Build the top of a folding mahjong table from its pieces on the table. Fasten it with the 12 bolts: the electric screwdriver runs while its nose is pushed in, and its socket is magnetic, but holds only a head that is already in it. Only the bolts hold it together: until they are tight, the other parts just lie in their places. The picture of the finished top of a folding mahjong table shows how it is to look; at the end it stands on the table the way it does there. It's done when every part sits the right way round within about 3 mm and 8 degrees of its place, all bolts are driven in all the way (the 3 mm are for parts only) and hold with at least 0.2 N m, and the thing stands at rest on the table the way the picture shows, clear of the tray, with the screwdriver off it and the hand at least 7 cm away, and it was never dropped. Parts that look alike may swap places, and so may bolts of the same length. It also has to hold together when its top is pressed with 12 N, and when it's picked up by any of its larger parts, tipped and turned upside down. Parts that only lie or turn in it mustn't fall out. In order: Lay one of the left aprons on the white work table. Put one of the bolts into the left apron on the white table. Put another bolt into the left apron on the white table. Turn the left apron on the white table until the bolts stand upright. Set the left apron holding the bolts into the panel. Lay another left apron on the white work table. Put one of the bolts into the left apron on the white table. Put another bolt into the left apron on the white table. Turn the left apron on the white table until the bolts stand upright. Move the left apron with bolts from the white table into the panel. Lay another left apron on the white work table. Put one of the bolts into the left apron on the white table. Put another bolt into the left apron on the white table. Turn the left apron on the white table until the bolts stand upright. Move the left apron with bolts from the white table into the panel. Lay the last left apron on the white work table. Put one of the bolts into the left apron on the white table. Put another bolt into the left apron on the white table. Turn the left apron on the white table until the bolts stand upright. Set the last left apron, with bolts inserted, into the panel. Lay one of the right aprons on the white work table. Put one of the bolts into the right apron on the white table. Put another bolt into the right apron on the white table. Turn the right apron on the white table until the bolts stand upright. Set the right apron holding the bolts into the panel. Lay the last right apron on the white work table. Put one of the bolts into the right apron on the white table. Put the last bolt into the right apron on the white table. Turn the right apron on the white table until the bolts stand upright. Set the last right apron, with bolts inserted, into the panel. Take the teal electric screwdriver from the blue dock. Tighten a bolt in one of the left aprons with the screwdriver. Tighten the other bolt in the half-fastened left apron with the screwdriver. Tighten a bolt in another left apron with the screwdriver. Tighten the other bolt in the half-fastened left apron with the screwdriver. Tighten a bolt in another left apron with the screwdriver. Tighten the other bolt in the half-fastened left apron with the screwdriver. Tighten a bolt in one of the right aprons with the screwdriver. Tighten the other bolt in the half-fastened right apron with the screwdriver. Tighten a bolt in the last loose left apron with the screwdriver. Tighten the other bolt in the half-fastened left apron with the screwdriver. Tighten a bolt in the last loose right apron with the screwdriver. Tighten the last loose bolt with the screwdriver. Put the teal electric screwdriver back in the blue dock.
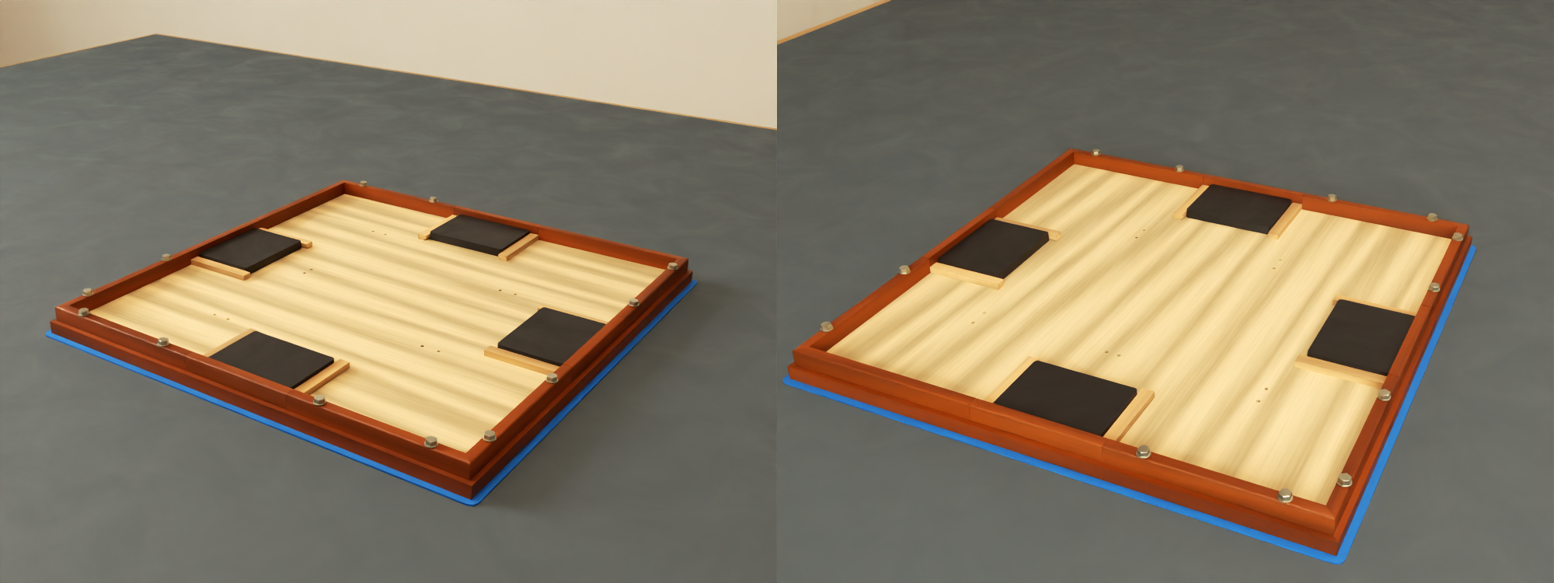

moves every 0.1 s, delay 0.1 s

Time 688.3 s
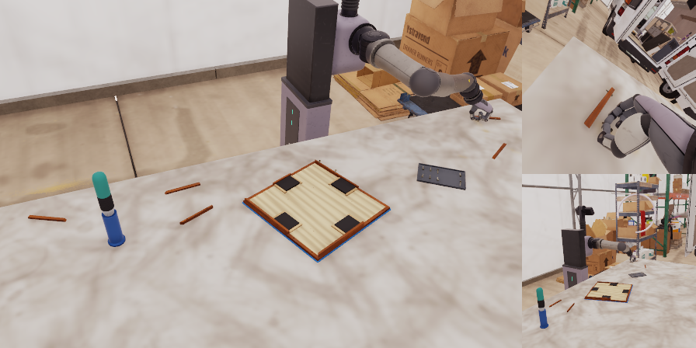C537 R709722635501599513599501489000t515534590i516545591m505537557r492535551e630657584

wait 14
R500499502
R500500503
R501500504
R501501505
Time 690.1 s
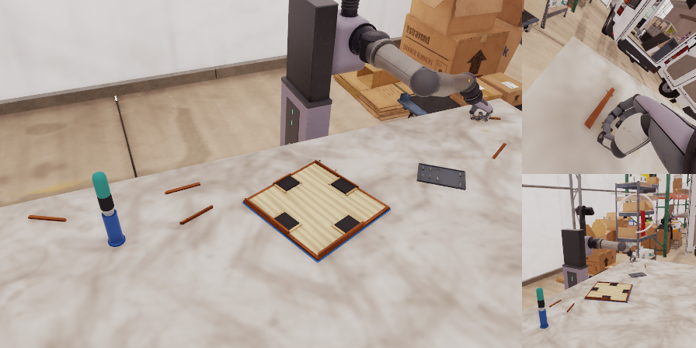C537 R709723635501599513599501488000t515534590i516545591m505537557r492535551e630657584

R501501505
R501500505
R500499505
R500499504
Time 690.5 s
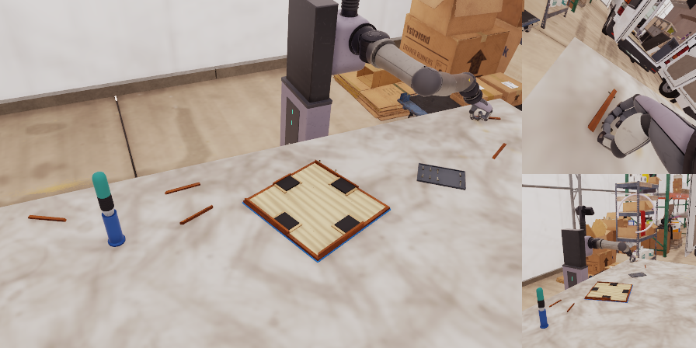C537 R709723637501599513599501488000t515534590i516545591m505537557r492535551e631657585

R499499503
R499498502
R499498502
R499498502
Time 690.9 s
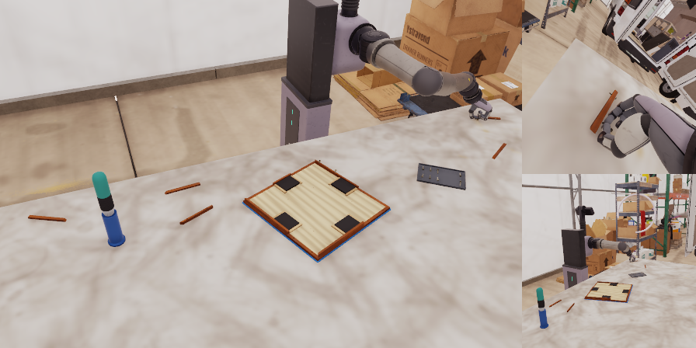C537 R709723638501599513599501488000t515534590i516545591m505537557r492535551e632657585

R500499503
R500500503
R501501503
hold
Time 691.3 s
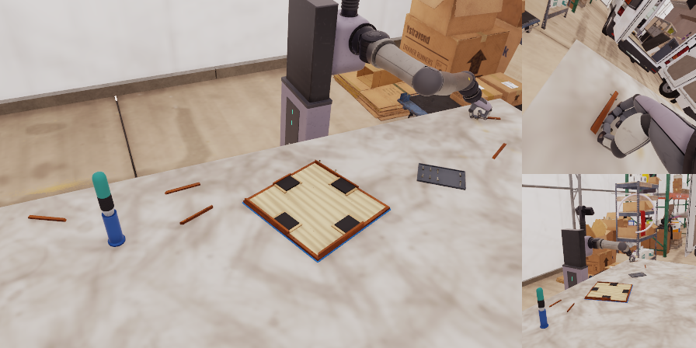C537 R709723638501599513599501488000t515534590i516545591m505537557r492535551e632657585

R501500502
R500500503
hold
hold
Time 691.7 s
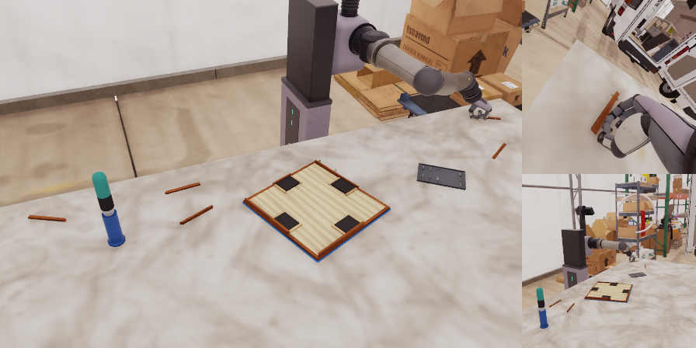C537 R709723639501599513599501488000t515534590i516545591m505537557r492535551e633657586

hold
R500499501t500501500
hold
hold
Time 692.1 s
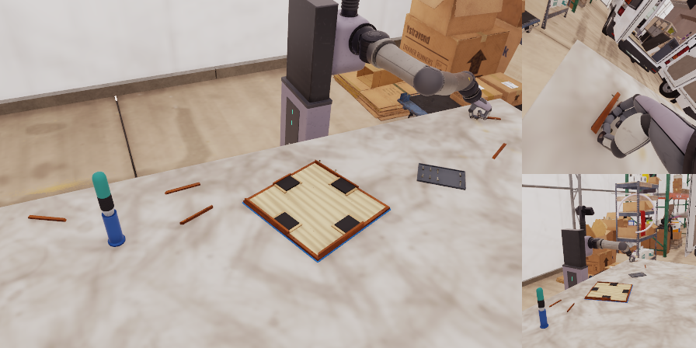C537 R709723639501599513599501488000t515534590i516545591m505537557r492535551e633657586

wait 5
Rt500502499
hold
Rt500501499i500499499
Rt500499500i500501500
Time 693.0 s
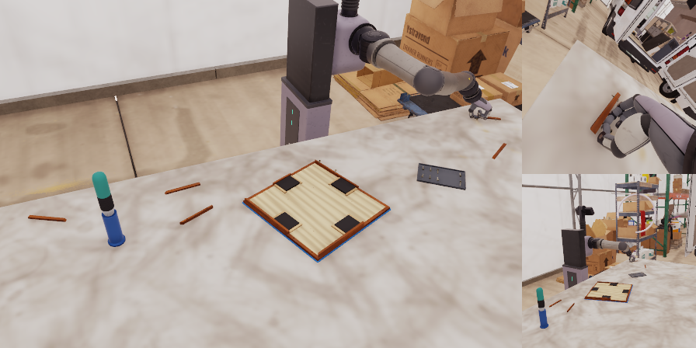C537 R709723639501599513599501488000t514533591i516544591m505537557r492535551e633657586

Rt500498500i500502500
Rt500497500i500503500
Rt500495500i499506500m500500502r500499502
hold
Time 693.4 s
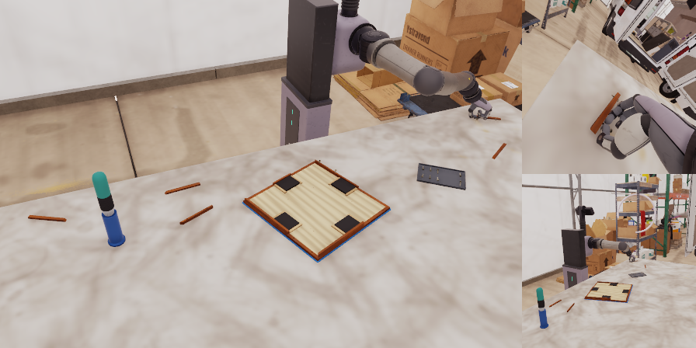C537 R709723639501599513599501488000t514531591i516547591m505537557r492535551e633657586

Rr500499503
Ri500501501m500500502
R499499500r500500502
R499499498m500500502
R498500495m500500502
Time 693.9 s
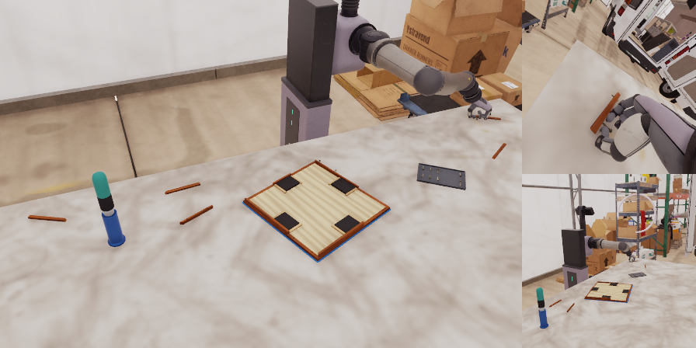C537 R709723639501599513599501488004t514527591i515551592m505537560r492534555e633657586

R498500491
R497500490
R497500490m500500501
R498500493
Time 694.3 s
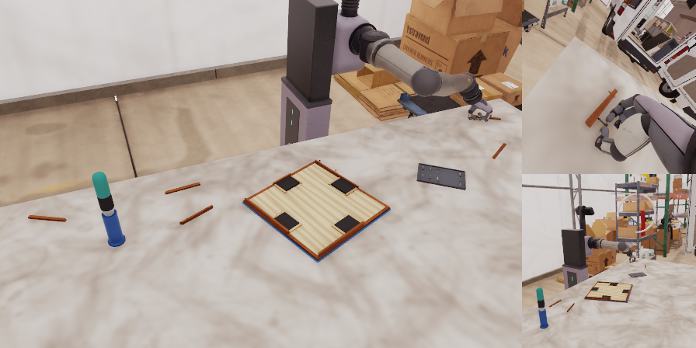C537 R709723635501599513599501488004t514527591i515551592m505537562r492534555e630657584

hold
R499499498
hold
hold
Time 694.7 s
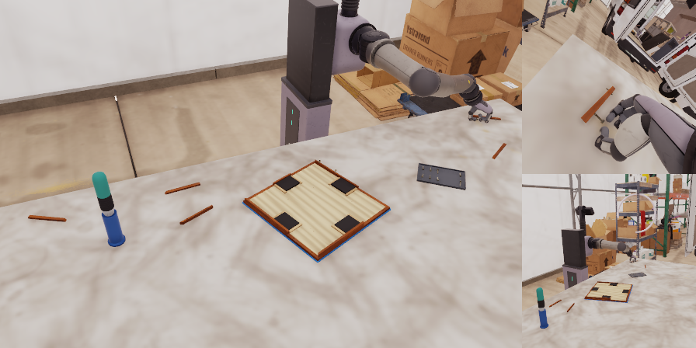C537 R708723634501599513599501488004t514527591i515551592m505537562r492534555e629657584

Rt500501500i500499500
R500500501t500505500i500495500
Ri500495500
Rt500504500i500494500
Rt500503500i501495499
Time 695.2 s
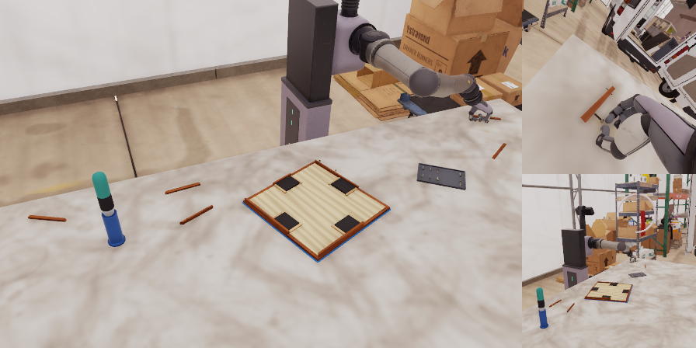C537 R708723634501599513599501488000t514531591i515548592m505537562r492534555e629657584

Rt500503500i501496499
Rt500504500
R500499501t500500499
R500499502t500503498i500496498m500500498r500500499
